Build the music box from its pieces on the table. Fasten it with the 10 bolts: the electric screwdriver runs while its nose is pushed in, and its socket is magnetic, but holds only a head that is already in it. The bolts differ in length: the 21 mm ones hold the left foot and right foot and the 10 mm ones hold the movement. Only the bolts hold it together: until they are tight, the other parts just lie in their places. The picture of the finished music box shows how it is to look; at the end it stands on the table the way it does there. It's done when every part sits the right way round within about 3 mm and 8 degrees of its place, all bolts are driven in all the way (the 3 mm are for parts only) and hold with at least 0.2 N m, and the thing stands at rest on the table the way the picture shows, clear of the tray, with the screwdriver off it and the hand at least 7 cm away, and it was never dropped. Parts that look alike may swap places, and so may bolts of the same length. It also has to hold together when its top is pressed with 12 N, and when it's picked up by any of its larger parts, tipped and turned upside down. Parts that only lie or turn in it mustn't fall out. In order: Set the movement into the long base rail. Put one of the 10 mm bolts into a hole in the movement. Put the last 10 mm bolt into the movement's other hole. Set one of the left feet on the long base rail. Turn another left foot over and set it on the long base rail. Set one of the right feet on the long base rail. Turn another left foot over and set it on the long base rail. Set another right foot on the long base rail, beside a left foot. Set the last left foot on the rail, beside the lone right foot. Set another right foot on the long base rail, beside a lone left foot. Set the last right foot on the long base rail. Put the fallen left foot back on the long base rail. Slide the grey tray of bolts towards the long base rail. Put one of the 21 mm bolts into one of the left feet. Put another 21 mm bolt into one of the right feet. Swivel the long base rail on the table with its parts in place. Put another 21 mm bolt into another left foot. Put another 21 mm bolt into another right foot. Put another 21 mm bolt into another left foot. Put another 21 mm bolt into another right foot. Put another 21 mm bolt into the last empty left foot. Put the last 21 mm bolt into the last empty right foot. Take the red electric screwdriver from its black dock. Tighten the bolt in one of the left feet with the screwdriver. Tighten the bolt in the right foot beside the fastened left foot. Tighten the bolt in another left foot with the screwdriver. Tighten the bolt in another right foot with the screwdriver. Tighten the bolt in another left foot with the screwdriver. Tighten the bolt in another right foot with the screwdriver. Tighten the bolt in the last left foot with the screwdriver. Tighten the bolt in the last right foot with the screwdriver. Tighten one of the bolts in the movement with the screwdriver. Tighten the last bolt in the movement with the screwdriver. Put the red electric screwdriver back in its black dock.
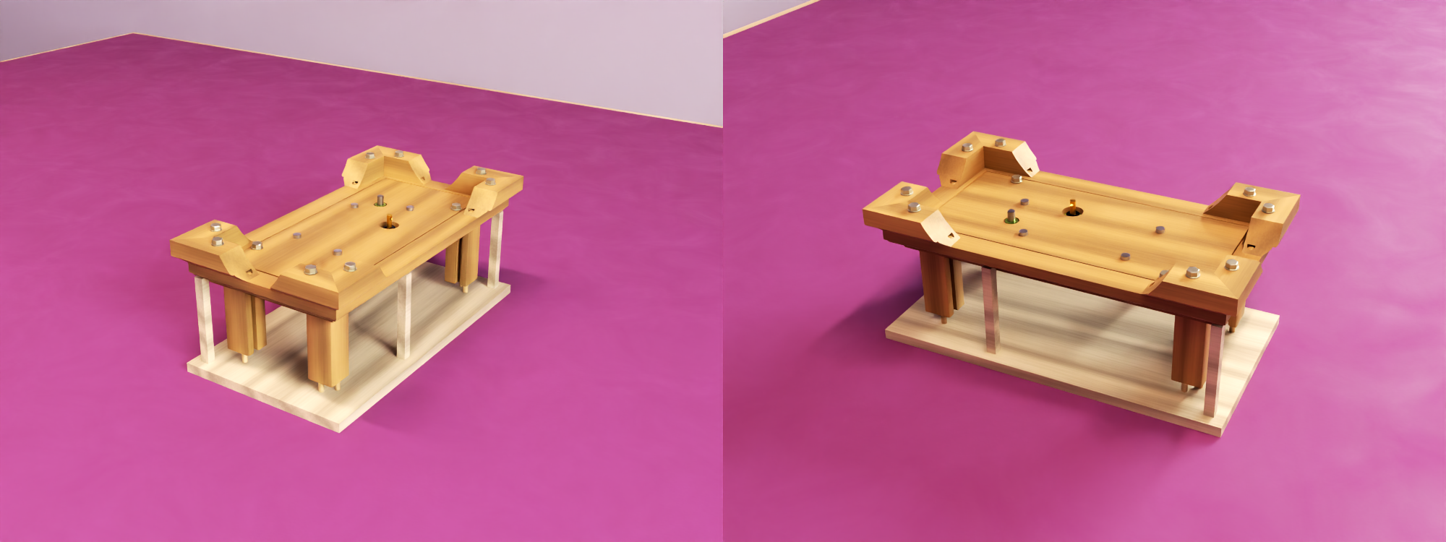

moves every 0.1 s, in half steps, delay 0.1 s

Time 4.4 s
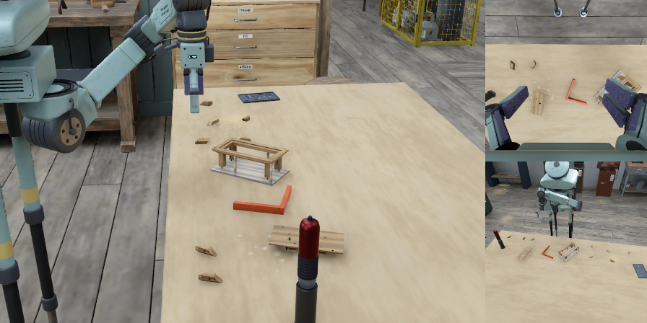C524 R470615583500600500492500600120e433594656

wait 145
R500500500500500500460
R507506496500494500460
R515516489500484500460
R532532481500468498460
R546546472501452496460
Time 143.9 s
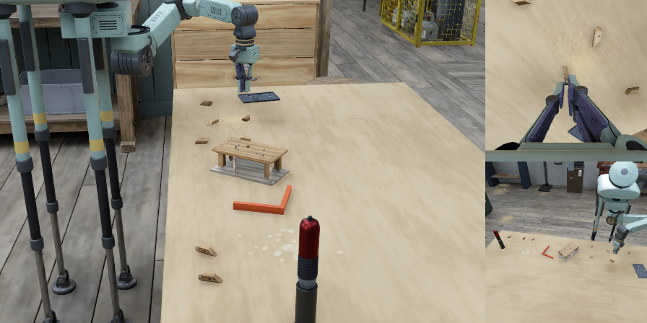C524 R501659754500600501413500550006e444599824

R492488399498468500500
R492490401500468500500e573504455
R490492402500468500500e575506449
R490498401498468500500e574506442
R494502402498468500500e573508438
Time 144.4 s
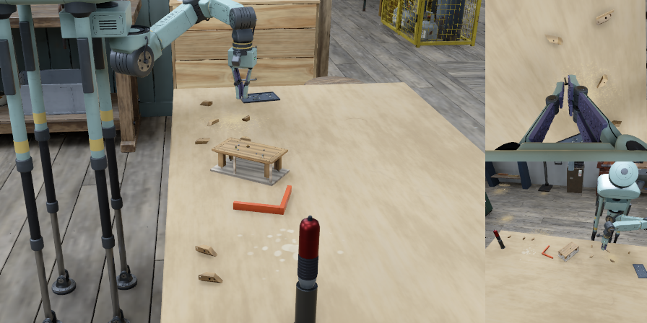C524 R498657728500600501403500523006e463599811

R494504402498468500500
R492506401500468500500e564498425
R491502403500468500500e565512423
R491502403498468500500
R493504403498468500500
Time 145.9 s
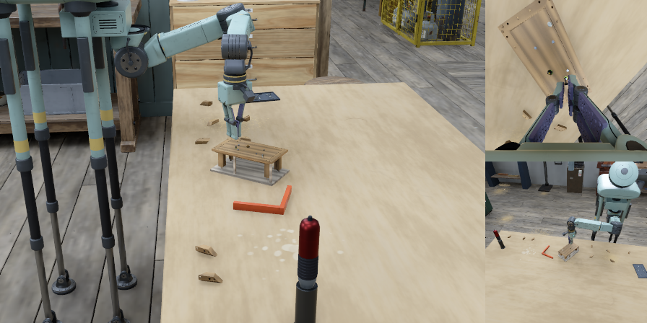C524 R492662651500600501419500442006e492600741

R497524464498488500500
R500520492
hold
hold
hold
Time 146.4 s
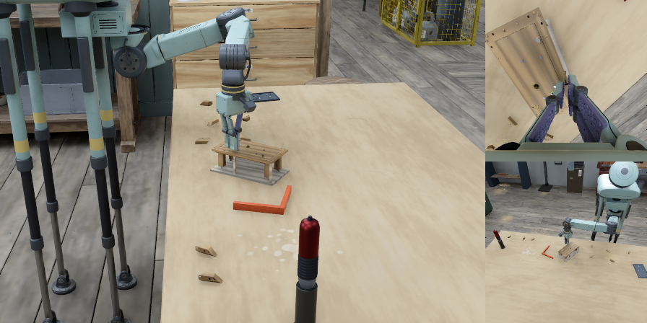C524 R492665646500600500422500438006e492602736

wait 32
R500502500500498500500
R502508500500492500500
R502514500500486498500
R500516500500486498500
R498514500500488500500
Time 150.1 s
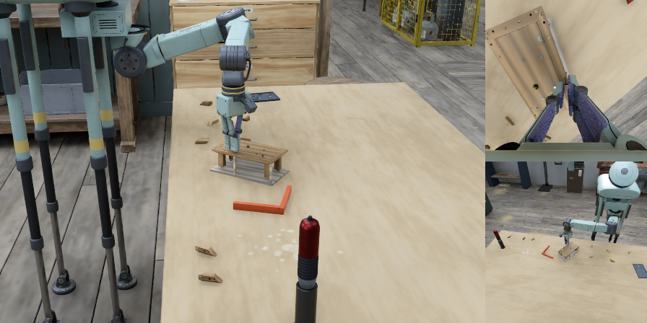C524 R492667646500600500426500433006e492602736

R498512500
R500508500
hold
hold
hold
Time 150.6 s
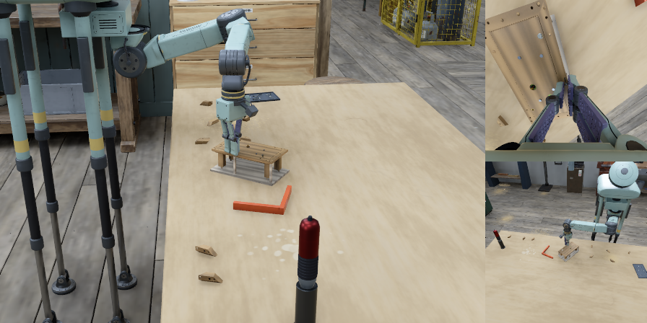C524 R492669646500600500429500430006e492603736

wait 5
R500500500500500500508
hold
hold
hold
R500500500499498498500
R502496500497496495500
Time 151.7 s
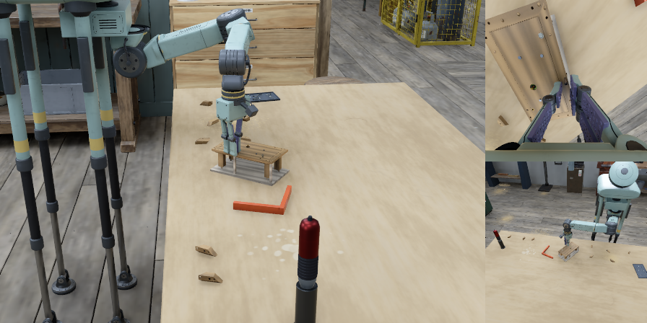C524 R492669646500600500429500430014e492602736

R502494499494490492500
R505496495487482484500e499496520
R505498495483478479500e504506526
R507498496483476479500e504508524
R507498496481476477500e503502521
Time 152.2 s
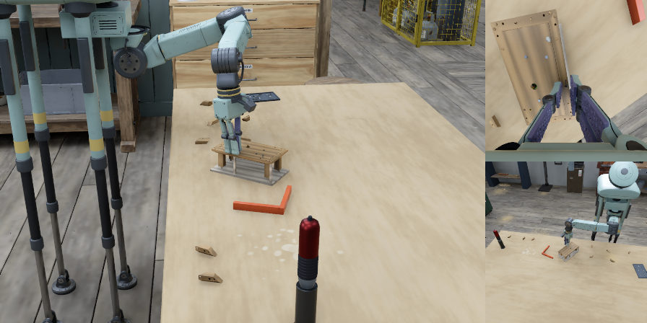C524 R493668645513599491439501421014e493602741

R505500497482482473500e503506519
R502500499481488470500e503508519
R498500501479494468500
R495498503480498466500e498496516
R493500502482500466500e503512511
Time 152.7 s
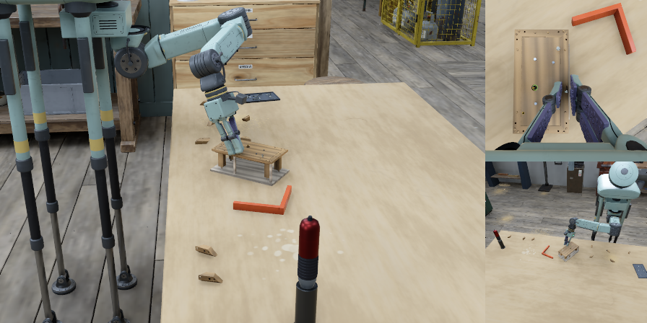C524 R493668645539589477449500414014e493602746

R494502500482500466500e507522506
R496504501481500468500
R495504503482500466500
R495502503482500466500
R495502503482500466500
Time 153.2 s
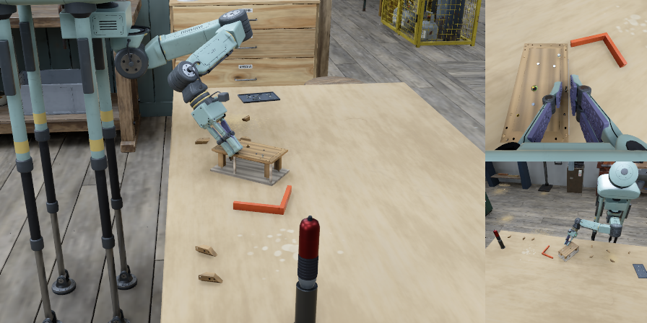C524 R492668645563568463449500414014e494605746

R495502503482500466500
R493504502481500468500
R494504500481500470500e501508463
R496504501486500476500e497496464
R499504498
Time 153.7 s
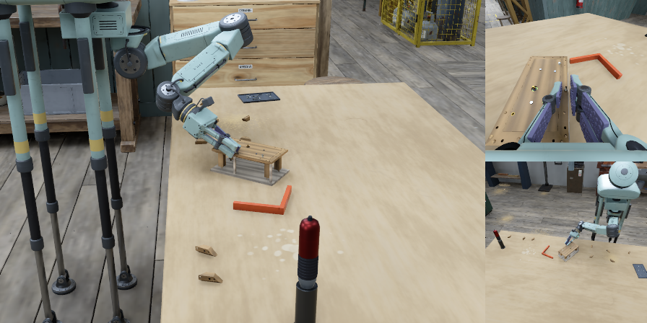C524 R491669646578541453449499414014e494606738

R499506498499500496500
hold
hold
R500502500500500500486
hold
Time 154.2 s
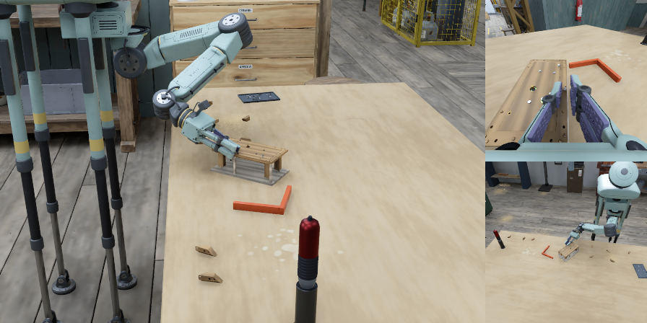C524 R490670646580537453449500414014e493607737

hold
hold
hold
hold
hold
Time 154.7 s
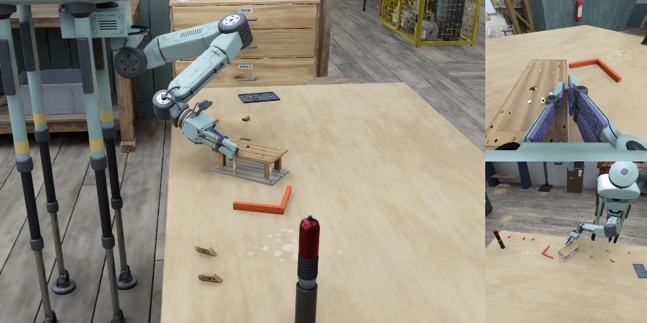C524 R491670646580537453449500414006e493607736

hold
hold
hold
hold
hold
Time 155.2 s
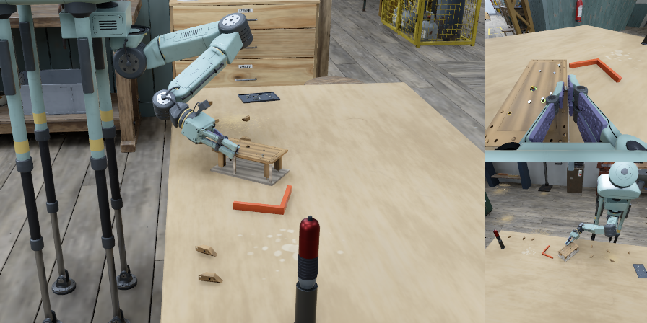C524 R491670646580537453449500414006e493607736

hold
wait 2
R500496500
R500488500
R503478505503500505500
R506470510509500515500
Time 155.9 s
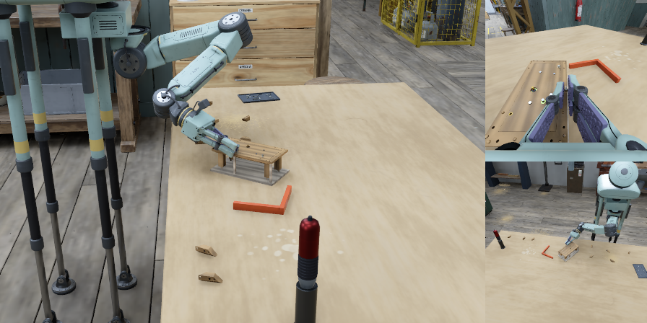C524 R491668646579539453449500414006e493605738

R506472516514500526500
R508482525520500536500e503500571
R509492529525500541500
R511498532526500544500
R509498529526500544500
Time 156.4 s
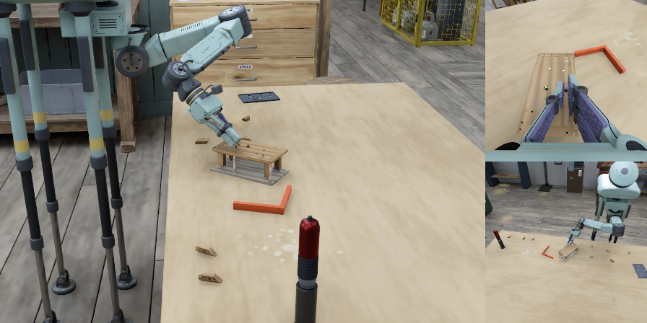C524 R493664652563569464449500414006e493602754

R507498529526500546500
R507498529526500546500
R507498531526500546500e501516513
R505496530526500546500
R505496530526500546500
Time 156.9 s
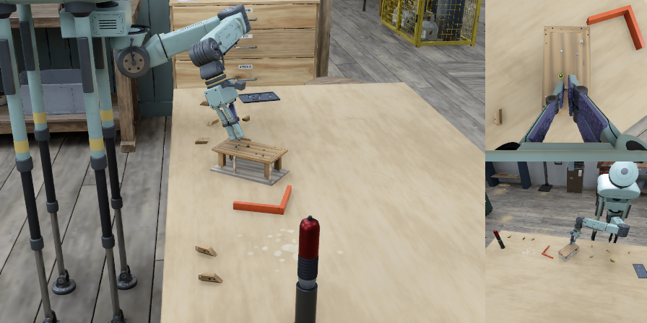C524 R494663660528594483449500414006e493605760

R507498531526500544500
R505502530527500542500
R504508526522500536500e506506477
R502516515514500520500
R502518507
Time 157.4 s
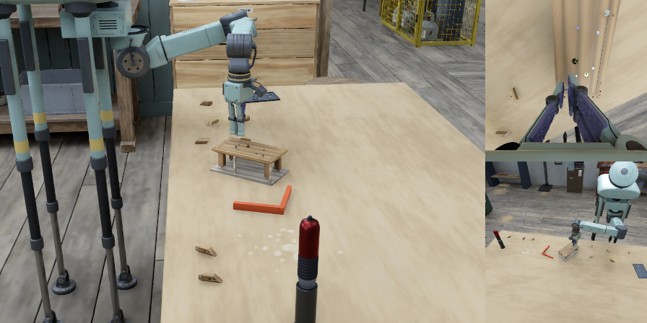C524 R496664667496600502449500414006e494607756

R501512502
R502504500500498500500
hold
hold
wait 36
R500504500
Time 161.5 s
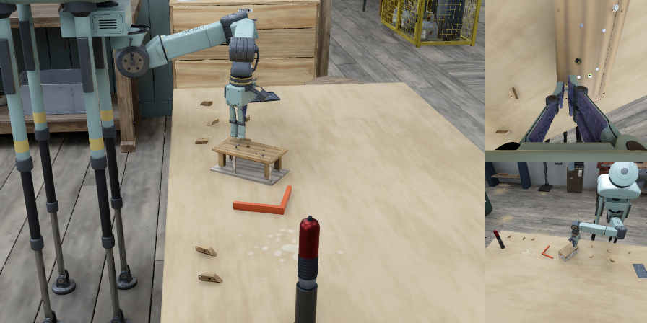C524 R496665667496600502450500414006e494608756

R500508498
R500510498
R500506500
R500504502
R500504502
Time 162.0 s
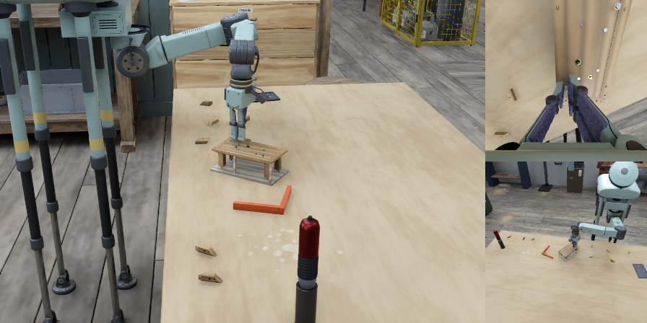C524 R496667667496600502450500414006e494609756

R498504501
R498504501
R500504502
R502506500
hold
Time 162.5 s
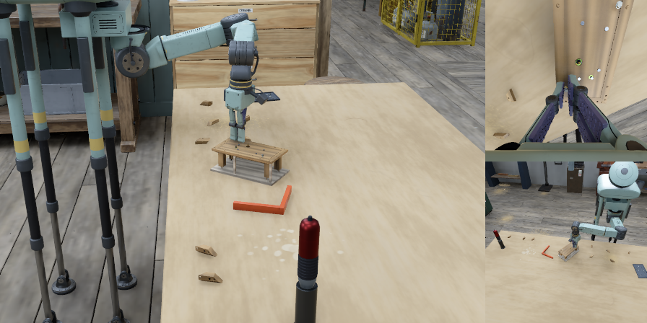C524 R496668667496600502450500414006e495609756

hold
hold
hold
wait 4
R500500500500500500514
R500500500500500500505
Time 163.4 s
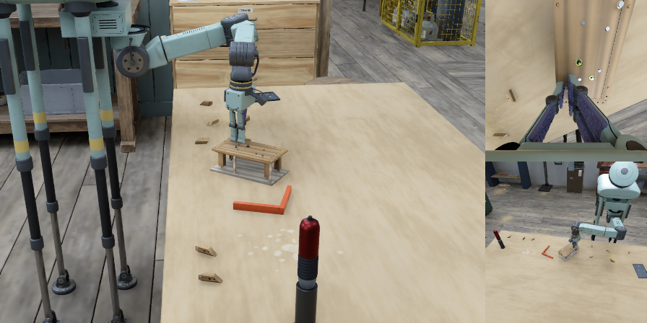C524 R496668667496600502450500414006e495609756

hold
hold
R500498500500500500505
R500494500
R500488498
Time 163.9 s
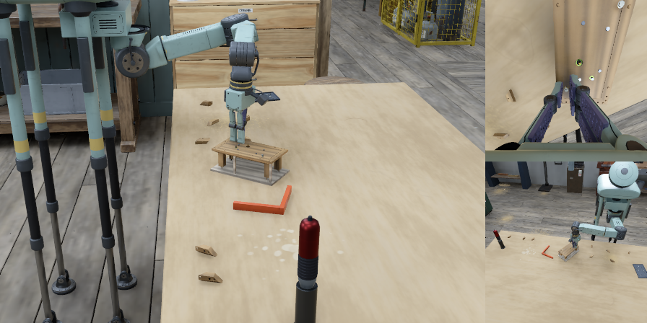C524 R496668667496600502450500414016e495609756

R500478498
R498470500
R498472500
R500480500
R500488500
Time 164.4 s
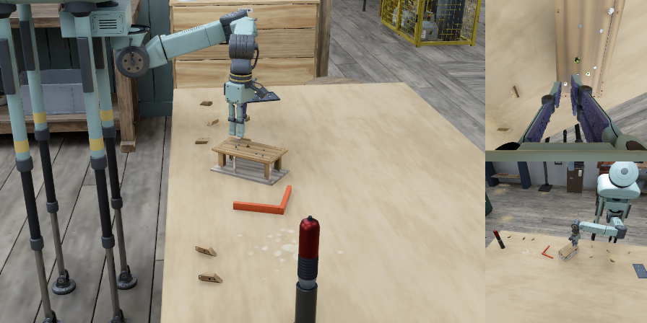C524 R496662667496600502450500414016e494606756

hold
hold
hold
hold
hold
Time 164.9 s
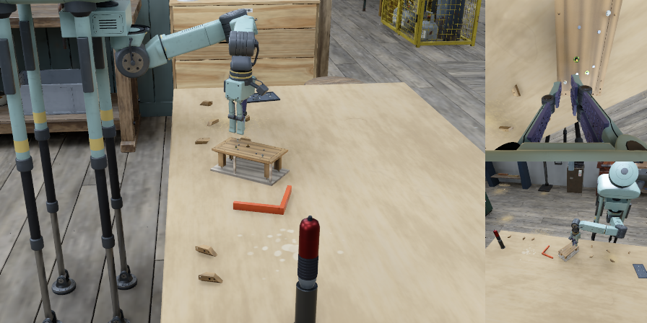C524 R496661667496600502450500414016e494606756

hold
hold
hold
hold
hold
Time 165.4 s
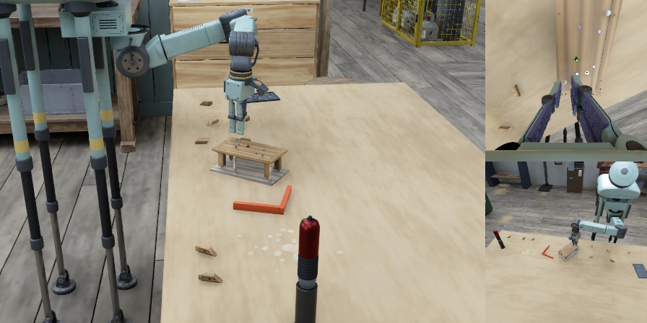C524 R496661667496600502450500414016e494606756

hold
hold
hold
hold
hold
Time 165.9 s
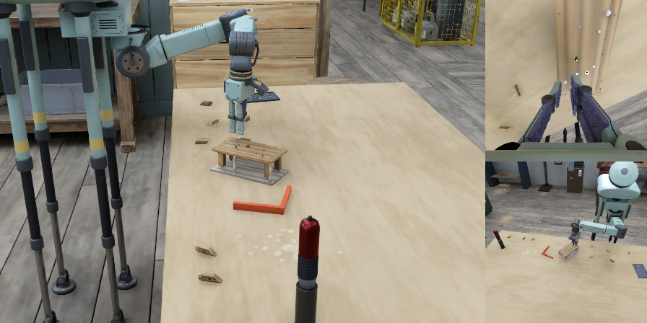C524 R496661667496600502450500414016e494606756

hold
hold
hold
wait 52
R500496500
R501486502
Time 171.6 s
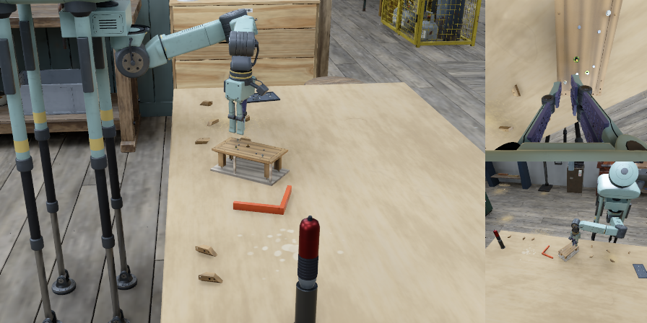C524 R496661667496600502450500414016e494606756

R500484515500500500514
R498498541500498500500
R494516565500498498500
R494526581499496498500
R493530587499496498500
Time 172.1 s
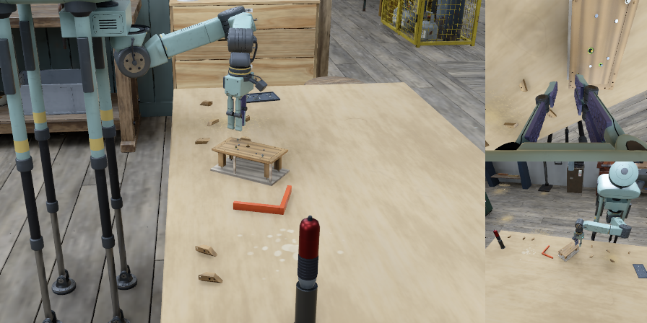C524 R495662679498600502451500413030e492606768

R494532589498494500500
R494532589
R492530591500496498500
R490526590500496498500
R488524588500496498500e454520583
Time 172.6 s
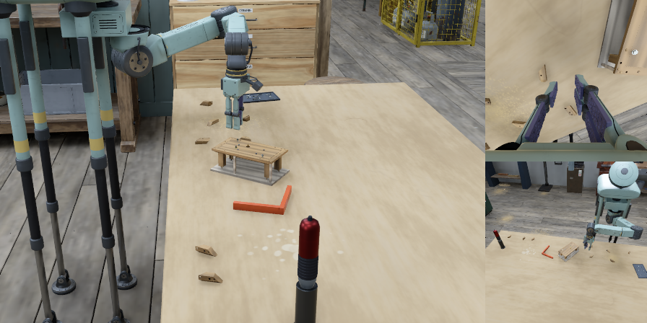C524 R493670703499600500455500411030e483609792

R488520571500496500500
R492516548
R497508528
R499504512
hold
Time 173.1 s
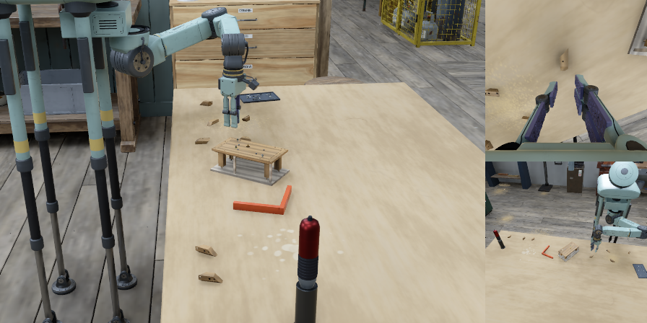C524 R491673714500600500456500410030e476613803

hold
hold
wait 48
R502500499500498498497
R509506496500500498507
R518514494
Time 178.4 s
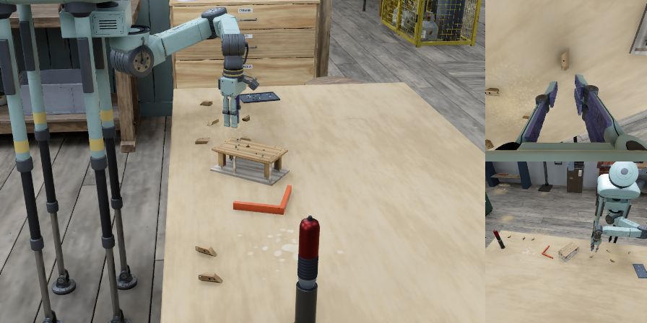C524 R492673714500600500457500410027e476612803

R527526490
R532534489
R532536489
R528534488
R518528492
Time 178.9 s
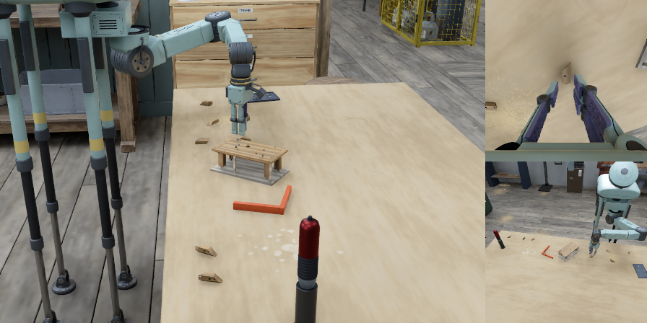C524 R499681711500600501456500410027e480617799

R507524496
R500514500
hold
hold
R500500500
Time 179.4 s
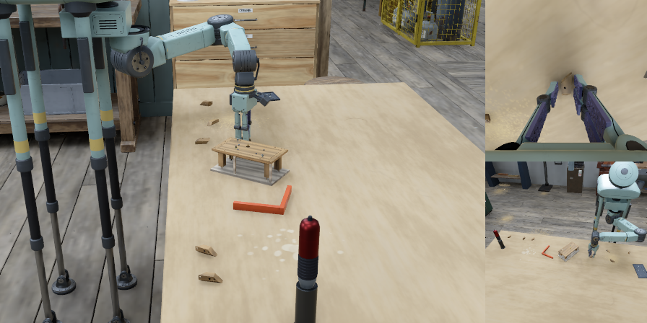C524 R500685711500600500456500410027e481618799

R500500500500500500473
hold
hold
hold
hold
hold
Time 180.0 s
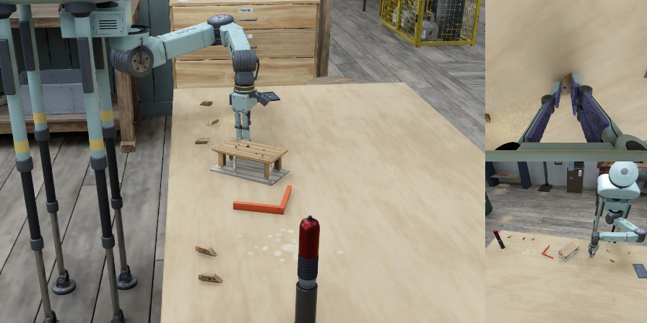C524 R500685711500600500456500410017e481618799

hold
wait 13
R502496500
R502486499
R501468496500502500500
R497446487500510500500
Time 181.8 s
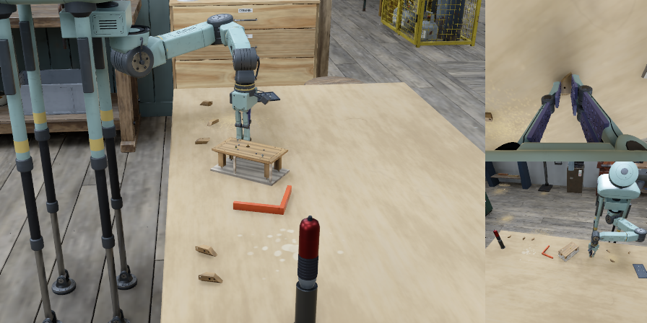C524 R501682710500600500456500410017e481617798

R492428475500520500500
R487420462500534500500
R483420454500542500500
R481424452500546500500e520478453
R478426447500548502500
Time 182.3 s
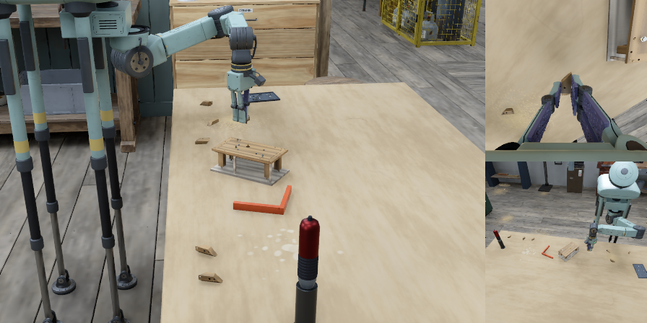C524 R497662701501600500431501427017e484608790

R476432438500556502500
R474442432500562500500
R469464426500566500500
R468486424500570500500
R468508422500570500500
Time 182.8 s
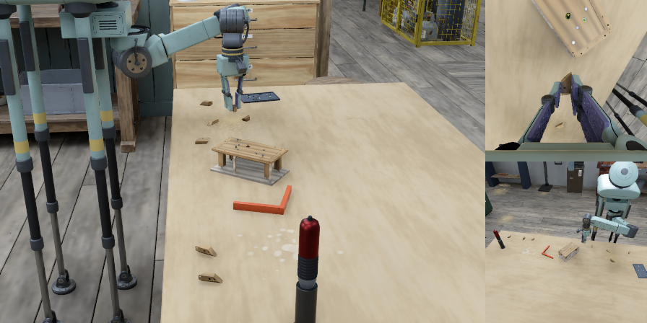C524 R490650683500600500403500476017e490605772

R469522420498570500500
R469532418498572500500
R471540420498570500500
R473544427500566500500
R475544442500554502500
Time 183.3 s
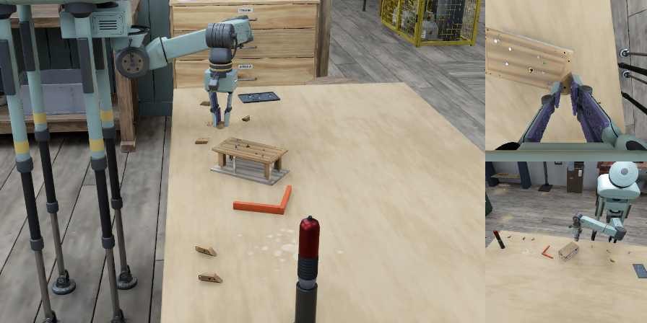C524 R482658662500600500408500538017e495612750

R485536469498530501500
R494526490498512500500
R498512500
hold
R500500502
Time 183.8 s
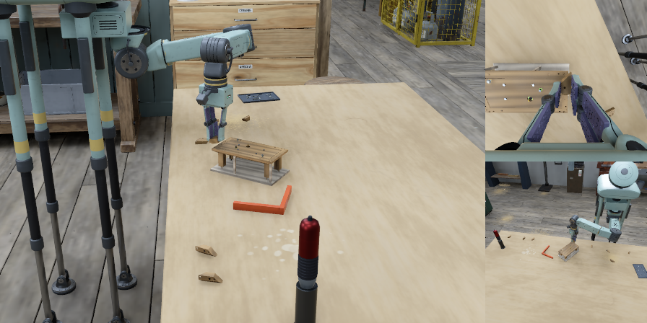C524 R479664658500600500414500551017e496615747

hold
hold
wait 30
R499506498
R499514498502500499500
R499516498504502499500
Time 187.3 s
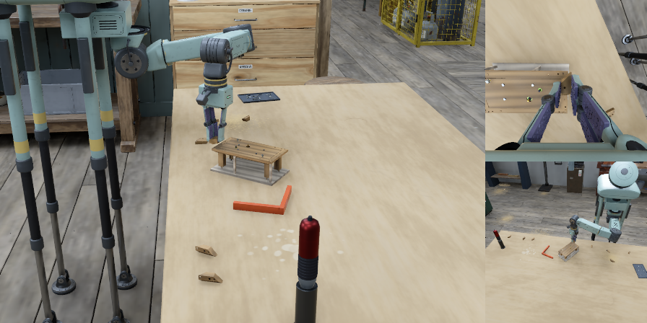C524 R479665658500600500414500551017e496616746

R498514500
R498510500500500500500
R500508500
hold
hold
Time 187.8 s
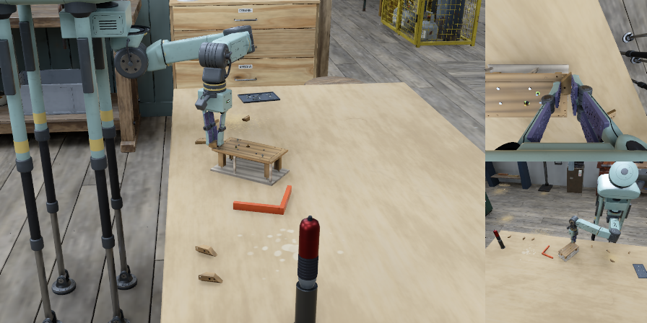C524 R479667658500600501414499551017e496616745

hold
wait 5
R500504500500500500514
R500504500500500500508
R500502500
hold
